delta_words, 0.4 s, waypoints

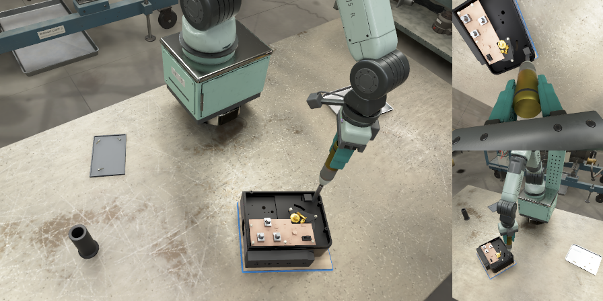R 293 585 441, 1 100 -6, 18 6 98, 33. Camera 829, 6 80 60, 100 -8 0

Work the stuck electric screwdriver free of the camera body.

R left 2 down 1 away 1 tipnear 1 close 33
